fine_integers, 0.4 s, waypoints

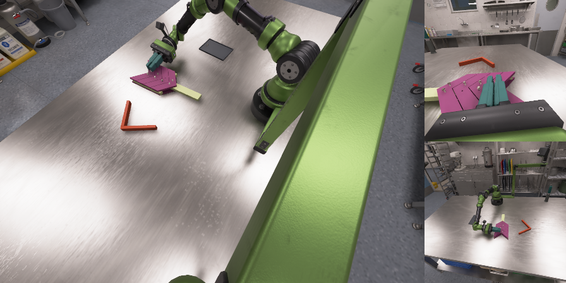R 527 112 810, -3 99 -11, 99 4 13, 6. Camera 11 450 1282, 21 -34 -92, -85 -52 0
52713,11186,81049,-11999,-14024,-12258,598

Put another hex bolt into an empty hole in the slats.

52679,11263,80905,-11997,-14025,-12261,2098
